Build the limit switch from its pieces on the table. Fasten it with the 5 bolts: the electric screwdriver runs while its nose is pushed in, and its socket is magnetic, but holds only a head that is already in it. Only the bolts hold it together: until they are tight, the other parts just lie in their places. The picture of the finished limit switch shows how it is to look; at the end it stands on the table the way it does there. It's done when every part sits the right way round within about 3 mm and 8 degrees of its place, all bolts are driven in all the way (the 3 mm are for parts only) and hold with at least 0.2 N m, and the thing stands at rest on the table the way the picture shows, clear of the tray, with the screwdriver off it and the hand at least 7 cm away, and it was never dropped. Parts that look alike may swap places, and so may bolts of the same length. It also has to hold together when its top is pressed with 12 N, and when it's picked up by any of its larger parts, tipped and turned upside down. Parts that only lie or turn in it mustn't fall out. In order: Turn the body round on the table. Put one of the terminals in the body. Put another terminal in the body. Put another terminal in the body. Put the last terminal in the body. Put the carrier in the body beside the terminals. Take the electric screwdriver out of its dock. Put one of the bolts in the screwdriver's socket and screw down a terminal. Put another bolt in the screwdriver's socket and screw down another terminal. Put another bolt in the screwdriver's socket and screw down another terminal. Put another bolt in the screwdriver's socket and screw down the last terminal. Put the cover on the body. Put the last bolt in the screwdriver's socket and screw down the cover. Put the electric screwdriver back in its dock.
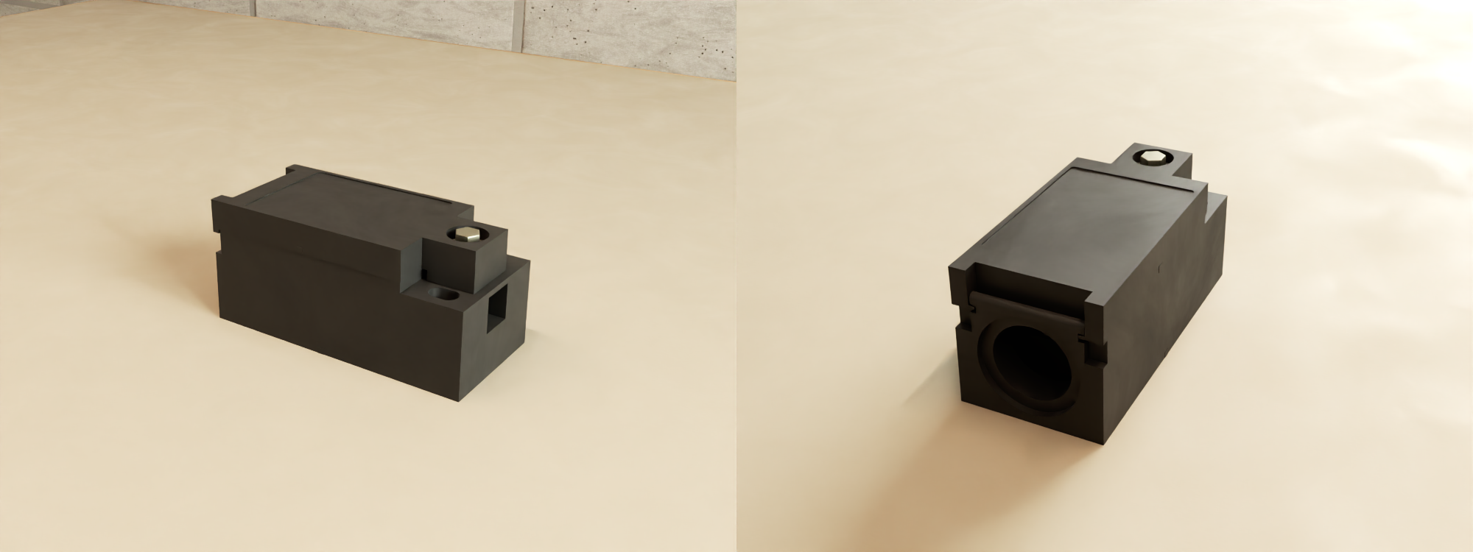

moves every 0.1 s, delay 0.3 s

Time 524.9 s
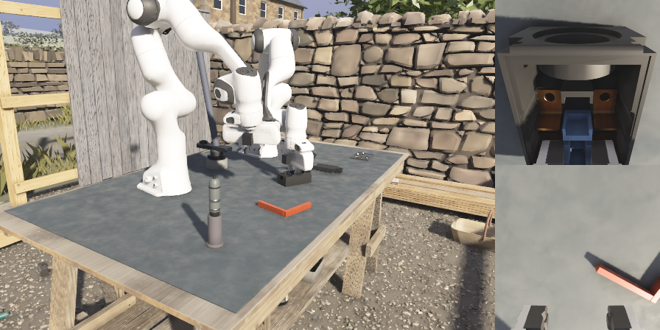C515 R504578571509597524595499469040e416459605 L548615626500600501549501413016e530477698

hold
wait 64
L500501500
hold
hold
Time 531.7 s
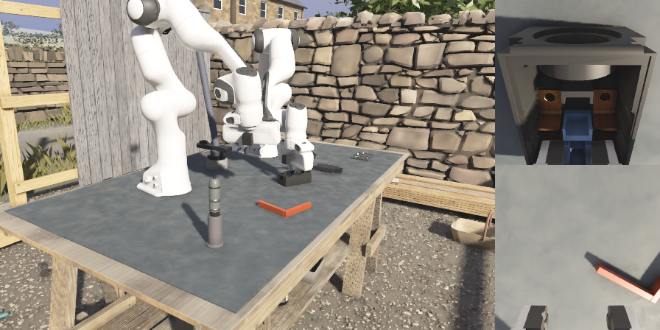C515 R504578571509597524595499469040e416459605 L548615626500600501549501413016e530477698

hold
hold
hold
hold
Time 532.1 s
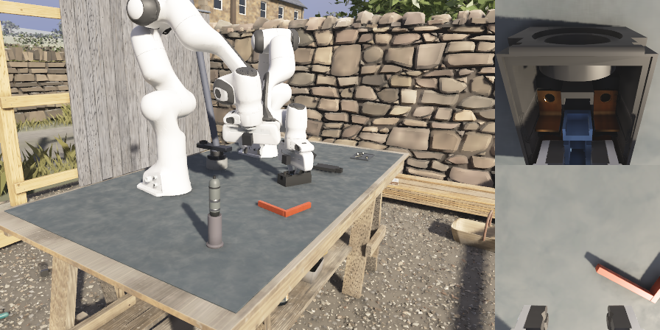C515 R504578571509597524595499469040e416459605 L548615626500600501549501413016e530477698

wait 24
L500500500500500500515
L500500500500500500507
hold
L500501500501500500495
L500501500500500500495
hold
L500499501
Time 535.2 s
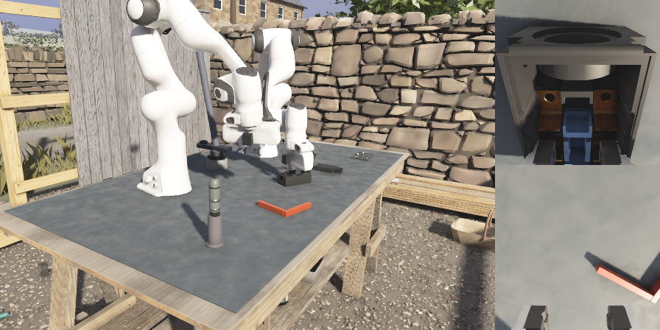C515 R504578571509597524595499469040e416459605 L548615626500600501549501413027e530477698

L499496500
L499491499
L499485499501500499500
L498480498502500496500
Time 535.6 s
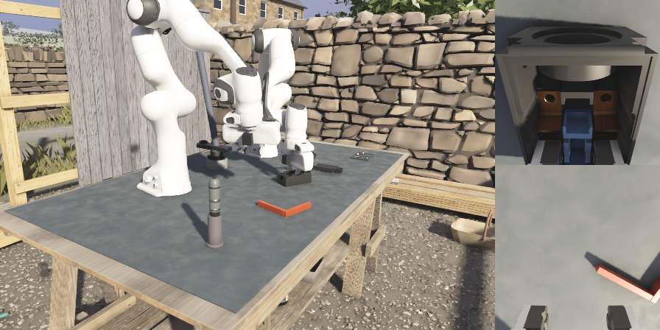C515 R504578571509597524595499469040e416459605 L548615627500600501549501413022e530477698

L495475496504500492500
L490475494507500488500
L486478491509500484500
L485485490510500483500
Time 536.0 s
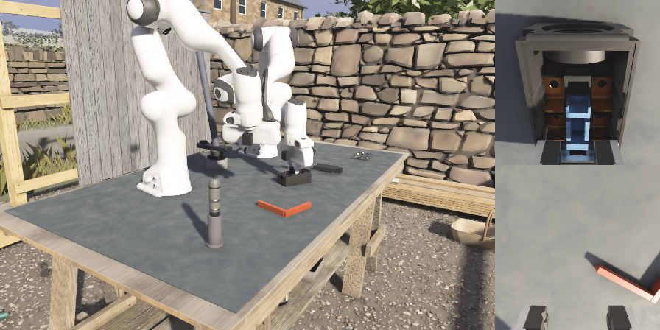C515 R504578571509597524595499469040e416459605 L548609626502600502549501413022e528474702

L487490491508500485500
L492496495505500490500
L496499497
L499500499
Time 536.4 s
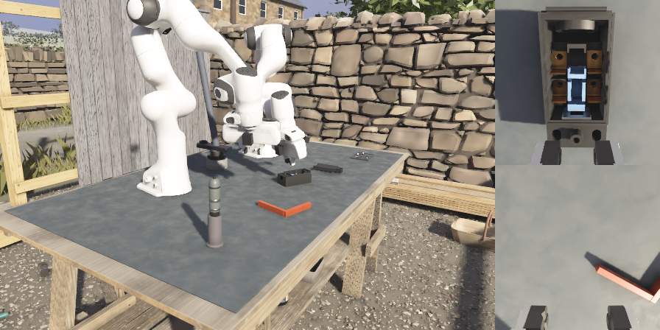C515 R504578571509597524595499469040e416459605 L543600622524596515549501413022e519474703

hold
hold
hold
hold
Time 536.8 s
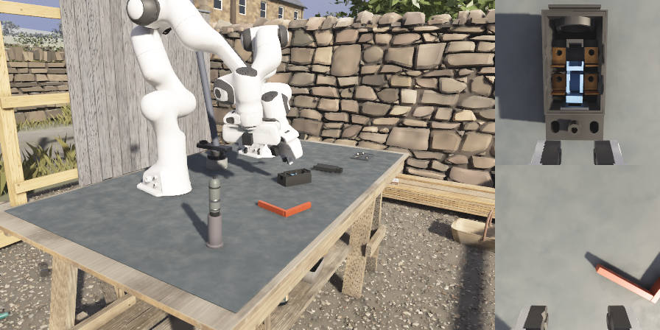C515 R504578571509597524595499469040e416459605 L541599621530594518550500413022e518474702

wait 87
R500500499500500500506 L500500500500500500518
R501496495500502501500 L503496502
R502491490500504502500 L506491504500499500500
R503485480500509504500 L513483512499498501500
R504481469500516506500 L520479522499497501500
R504481460499523508500 L529479530498496502500
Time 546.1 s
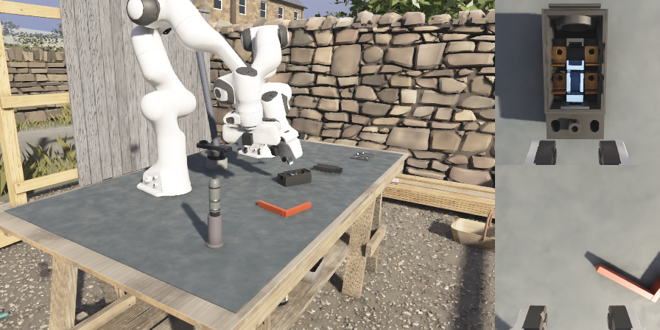C515 R504578570509597524595499468046e417459605 L541599622530594517549501413036e518474703

R503484455499527510500 L533484534498495502500
R500487452499530511500 L536488536499494503500
R497488450498531511500 L536491536499494503500
R494487450497530511500 L537493536499494503500
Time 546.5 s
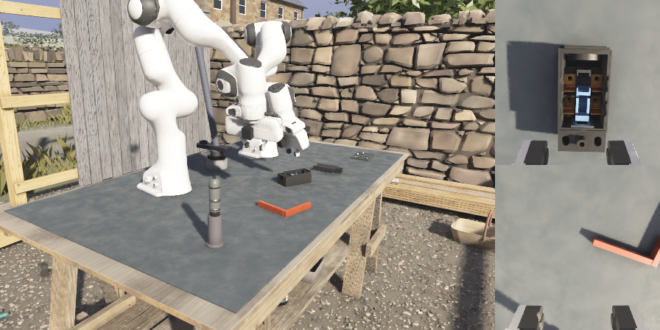C515 R505571558506597522585506448046e419459605 L549591629528595517552499415040e523468712

R491486451497530511500 L536494536499494502500
R488487452497530511500 L536496536499495502500
R486488453496531510500 L536498537499495502500
R483490456495531510500 L536499539499495503500
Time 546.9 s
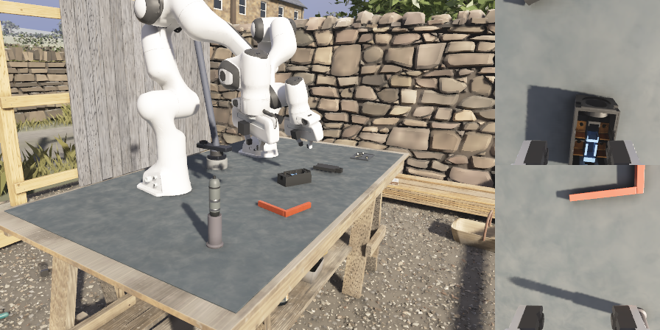C515 R504564536499598519548517414046e429458598 L566587646522596516560500420040e531462727

R479490458495530510500 L536498539499495503500
R475490460495530510500 L536499536499495502500
R472488461494530509500 L534501533499496501500
R469487464494529508500 L527502525
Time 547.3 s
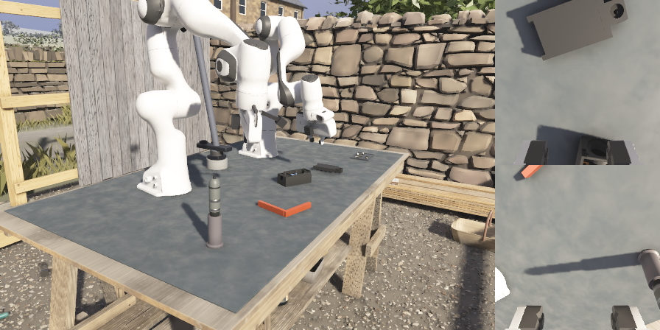C515 R498560519493599516509516402046e432458593 L579586660518597515565500424040e534460735

R466487466494527508500 L519501517
R463487471495522507500 L510500508
R463487477496515505500
R469489483498508503500
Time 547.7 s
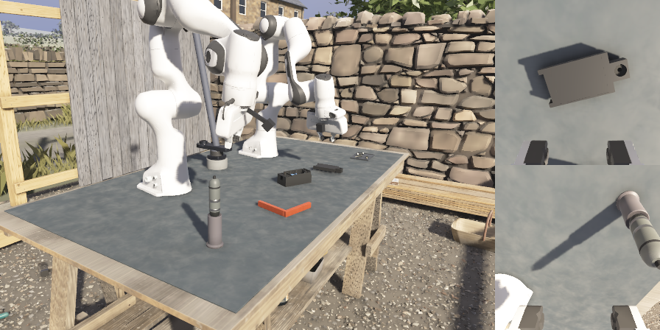C515 R487555503487598513464507407046e433459589 L592586673515598514569500427040e537459741

R478492489499503501500
R489496495
L500500500500499500500
R500500500500500501500
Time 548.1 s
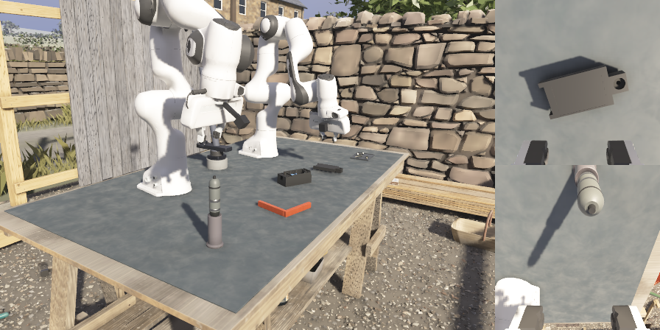C515 R471550492483598511442499419046e431459588 L595586676515598515569500427040e538460742

hold
hold
hold
hold
